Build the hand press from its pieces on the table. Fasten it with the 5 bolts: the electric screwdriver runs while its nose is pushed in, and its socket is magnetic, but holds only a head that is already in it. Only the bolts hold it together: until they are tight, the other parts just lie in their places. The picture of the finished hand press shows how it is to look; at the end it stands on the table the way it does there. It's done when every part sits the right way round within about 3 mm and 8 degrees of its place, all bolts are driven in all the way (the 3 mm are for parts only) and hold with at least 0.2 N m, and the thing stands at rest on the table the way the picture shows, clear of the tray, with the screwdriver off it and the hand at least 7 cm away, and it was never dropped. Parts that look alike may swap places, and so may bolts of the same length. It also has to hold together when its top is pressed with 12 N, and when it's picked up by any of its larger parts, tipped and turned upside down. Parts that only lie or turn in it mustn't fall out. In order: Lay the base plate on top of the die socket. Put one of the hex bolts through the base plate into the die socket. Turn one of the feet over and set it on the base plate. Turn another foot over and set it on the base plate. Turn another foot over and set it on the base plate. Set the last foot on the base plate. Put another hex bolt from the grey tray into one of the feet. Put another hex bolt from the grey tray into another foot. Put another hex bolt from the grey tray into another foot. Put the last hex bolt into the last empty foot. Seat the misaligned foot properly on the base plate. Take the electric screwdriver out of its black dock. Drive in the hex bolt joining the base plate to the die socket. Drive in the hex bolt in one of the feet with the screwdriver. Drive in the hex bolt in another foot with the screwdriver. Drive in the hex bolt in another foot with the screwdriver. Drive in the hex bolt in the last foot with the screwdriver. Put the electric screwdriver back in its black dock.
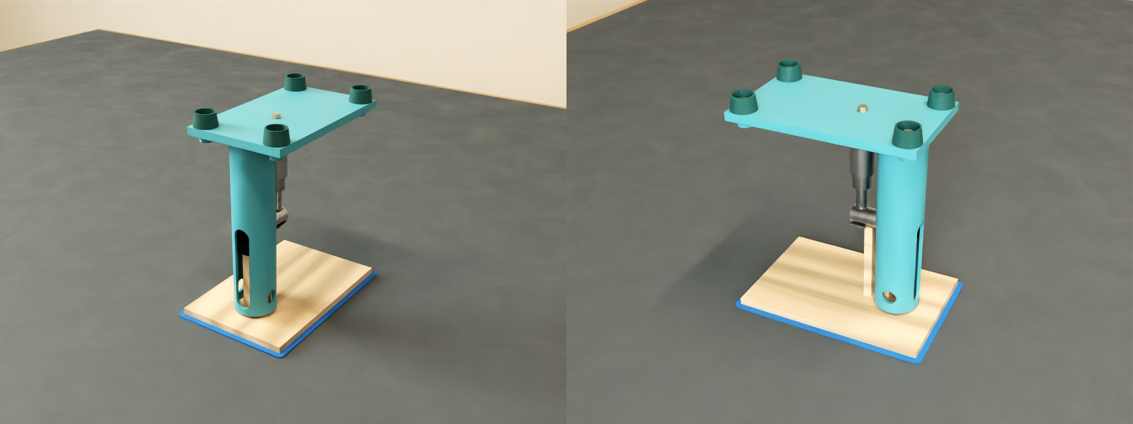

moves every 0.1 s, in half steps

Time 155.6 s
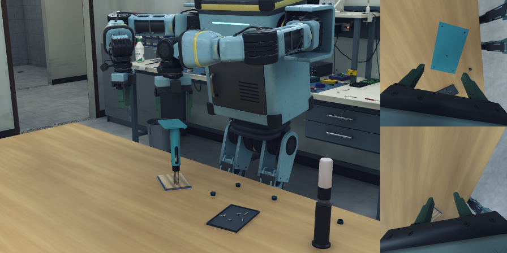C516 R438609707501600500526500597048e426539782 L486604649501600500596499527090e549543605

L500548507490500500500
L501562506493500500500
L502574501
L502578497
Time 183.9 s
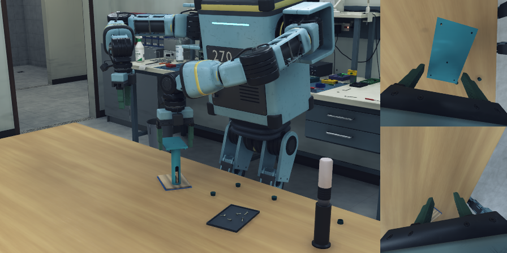C516 R438609707501600500526500597048e426539782 L487628648500600500596500528086e549555606

L515424481501482498483
L528444461500472500500
L540462442500464500489
L550480432500456500500
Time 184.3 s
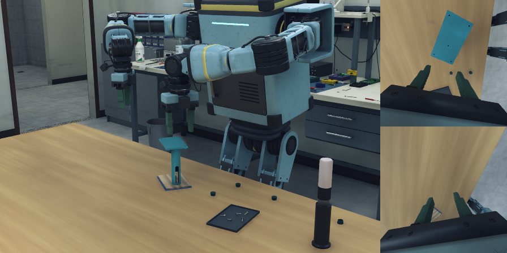C516 R438609707501600500526500597048e426539782 L492614640500600500588500547058e558548600

L554496430501450498492
L552506429501446498500
L548512434500446500493
L546518437498446499500
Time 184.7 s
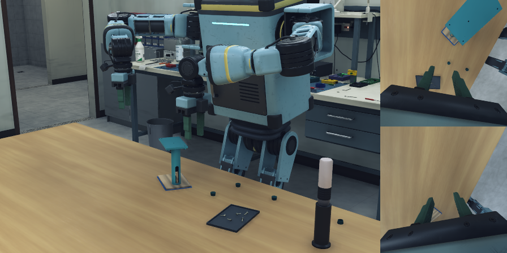C516 R438609707501600500526500597048e426539782 L504615625500600501564500577043e574548593

L545522439498446499493e558502487
L544526440500446500500
L542528442500446500493
L543532445500446500500
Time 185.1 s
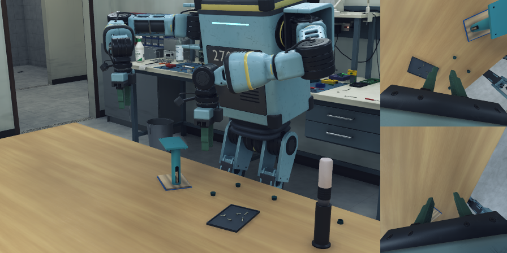C516 R438609707501600500526500597048e426539782 L513620612500600501527499596029e586550591

L541534443500446500500
L542540442500446500500
L542546442500448500500
L542556442498448499500
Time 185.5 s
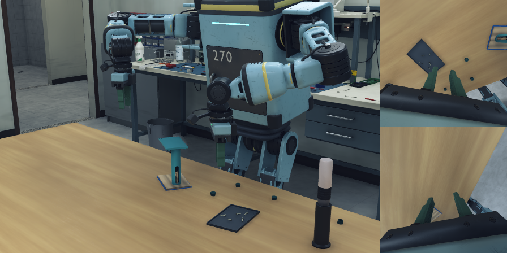C516 R438609707501600500526500597048e426539782 L523629599500600501487499599029e597554591

L538566444498450499503
L532576452500454500500e516524505
L528584461500462500497
L516584479499476502500
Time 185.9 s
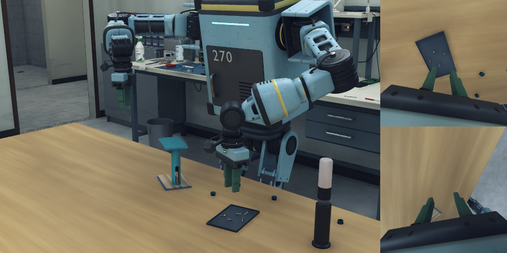C516 R438609707501600500526500597048e426539782 L530645589500600501454499589032e600559592

L506574495499490502500
L502556501
L499538502
L500520500
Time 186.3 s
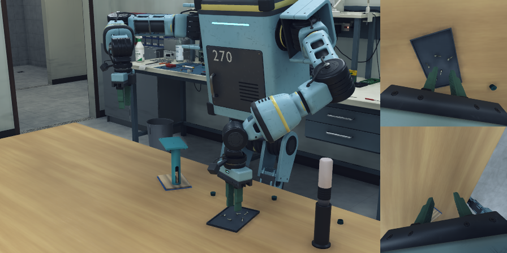C516 R438609707501600500526500597048e426539782 L531658588500600500450499587028e598565594

hold
hold
hold
hold
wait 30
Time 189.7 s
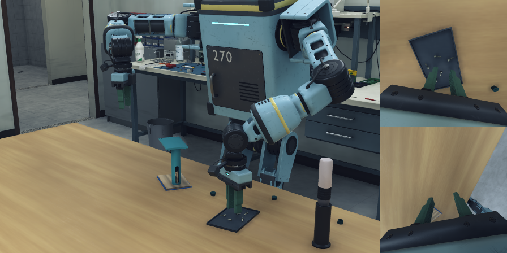C516 R438609707501600500526500597048e426539782 L531659588500600500451500587028e598566594

L501500498500498500495
L501502498
L502504497500496500495
L502506497500496500500
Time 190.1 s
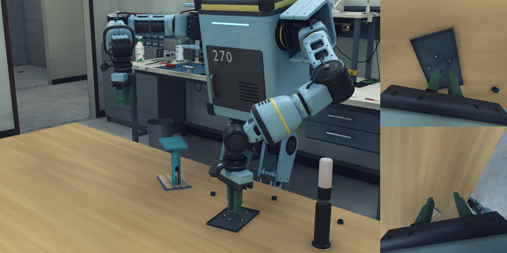C516 R438609707501600500526500597048e426539782 L531659588500600500449500586018e598566594

L502506497500496500496
L503506500500496500500
L503506500500496500500
L501508498
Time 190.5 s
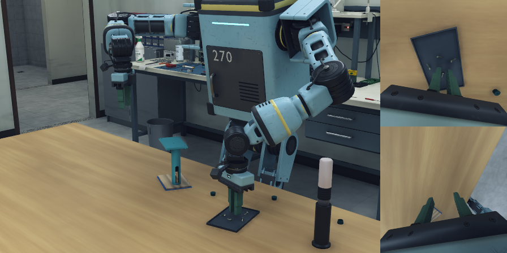C516 R438609707501600500526500597048e426539782 L532661587500600500446500584014e598567594

L500510500
L500510500
L500508500
L500508500
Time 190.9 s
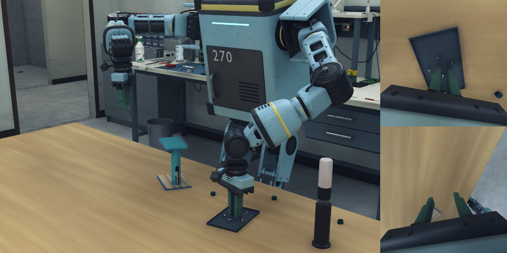C516 R438609707501600500526500597048e426539782 L532663587500600500446500584014e598568594

L500506500
hold
hold
L500504500501500498486
hold
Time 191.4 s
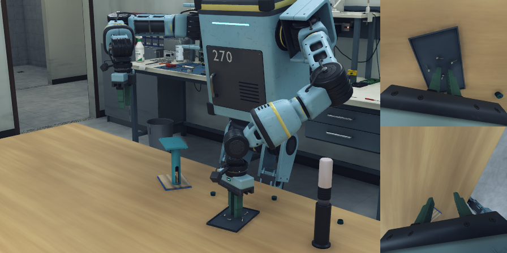C516 R438609707501600500526500597048e426539782 L532663587500600500446500584014e597568595

L500504500500500500500
hold
hold
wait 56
L501502498
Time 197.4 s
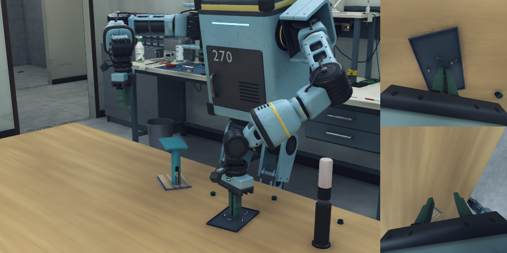C516 R438609707501600500526500597048e426539782 L532663587500600500446500584006e597568595

L501490498
L500472500
L499448504496504505500
L497432510494510511500e535460491
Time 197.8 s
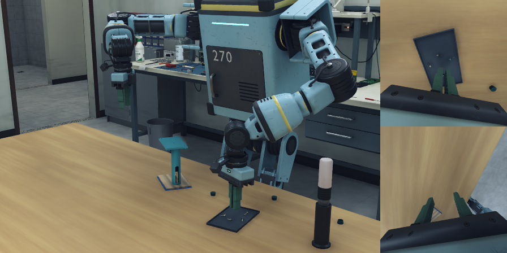C516 R438609707501600500526500597048e426539782 L531655588498600498448500586006e600565594

L496422525491516518500
L492418540488524526500
L489422554487528533500
L485426562488532539500
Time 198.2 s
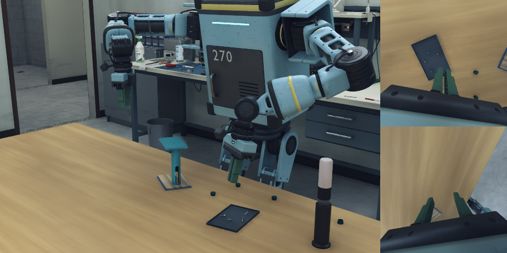C516 R438609707501600500526500597048e426539782 L529637597476597491465499593006e612557593

L486436565488534541500
L484444566491534541500
L482448569493532542500
L482450569495532542500
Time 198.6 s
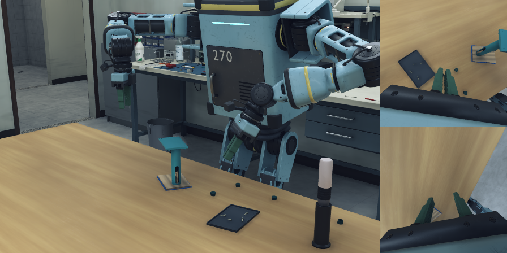C516 R438609707501600500526500597048e426539782 L526625612446584494489499599006e625555596

L482454572500534543500
L480456573503534542500
L480458575503534542500
L481458577505532542500
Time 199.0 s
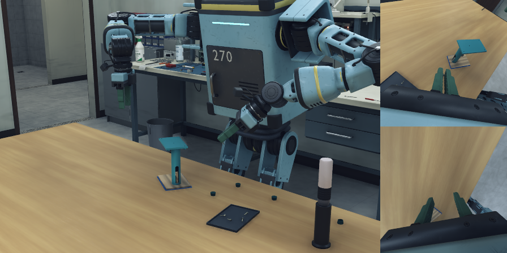C516 R438609707501600500526500597048e426539782 L521615627423563512514499599006e633555600

L481460584510534543500
L479464587511534541500
L470472591514532538500e482554504
L460482591516530535500
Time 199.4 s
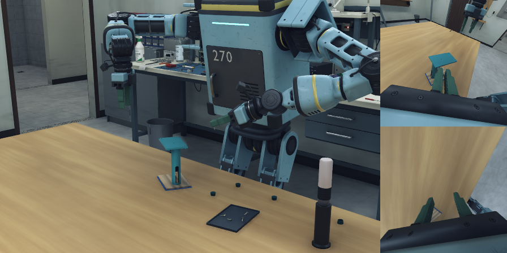C516 R438609707501600500526500597048e426539782 L516608647414536536538498592006e632562601

L454500570514524528500
L449516547510518523500
L449536521507512513500e429534491
L451544505504506505500
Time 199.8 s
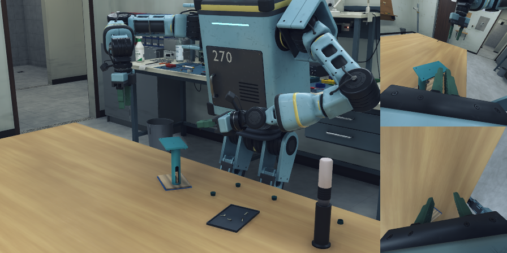C516 R438608707501600500526500597048e426539782 L505613655415520549549499587006e619573600

L460538497
L472530496500500500500
L487514497
hold
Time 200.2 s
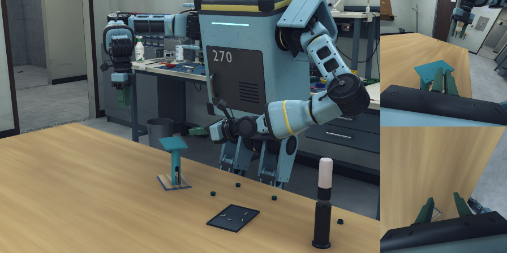C516 R438609707501600500526500597048e426539782 L499618655415520549550499587006e611576599

hold
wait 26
L498500499
L484502501
L469502501
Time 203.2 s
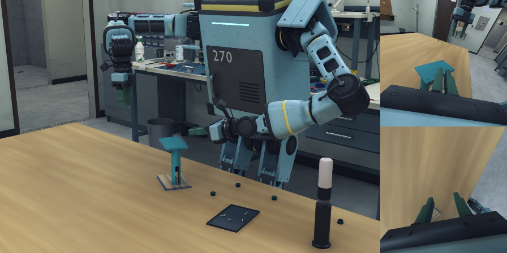C516 R438609707501600500526500597048e426539782 L498618655415520549550499587006e610577600

L450504502
L438504502
L443506502
L456508501
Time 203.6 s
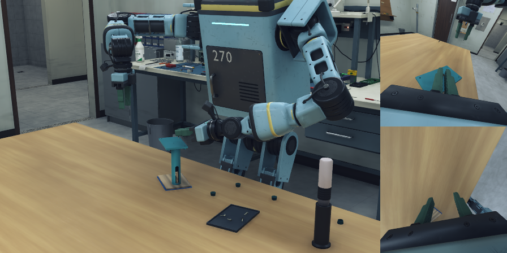C516 R438609707501600500526500597048e426539782 L487619655415520549550499587006e599579600

L479516501
L493520500
L500516500
hold
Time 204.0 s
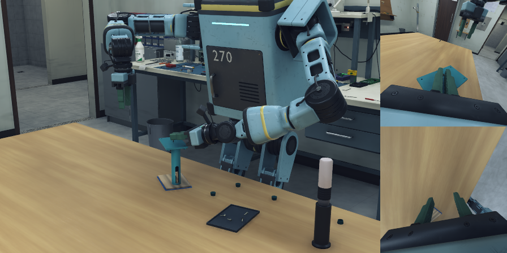C516 R438609707501600500526500597048e426539782 L484622655415520549550499587006e596581600

hold
hold
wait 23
L500502500
L500504500
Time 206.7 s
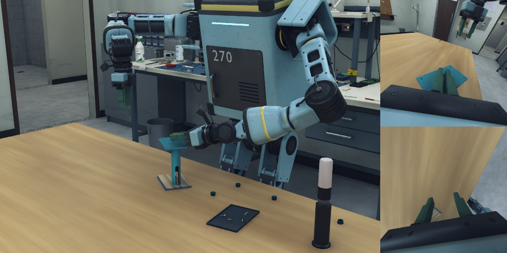C516 R438609707501600500526500597048e426539782 L484622655415520549550499587006e596581601

L500504500
L498504499
L500506500
L500506500
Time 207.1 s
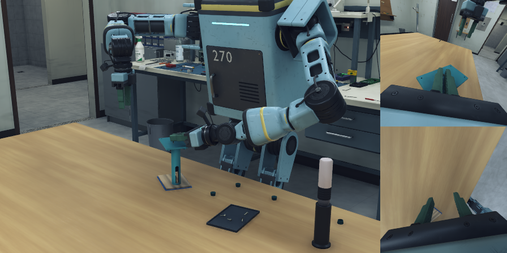C516 R438609707501600500526500597048e426539782 L484623655415519549550499587006e596582601

hold
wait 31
L501504498
L501502498
hold
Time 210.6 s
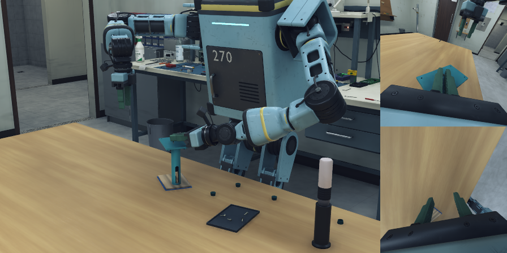C516 R438609707501600500526500597048e426539782 L484623655415519549550499587006e596582601

L503502500
hold
L500500500
L497500500
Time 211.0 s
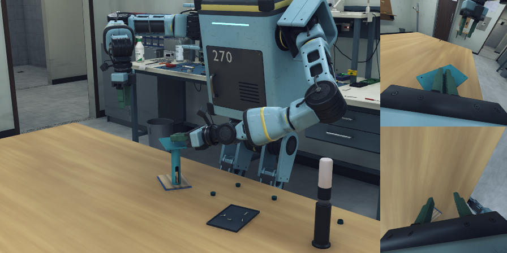C516 R438609707501600500526500597048e426539782 L484623655415520549550499587006e596582601

hold
L498500499
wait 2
L500502497
L501502498
hold
L502502501
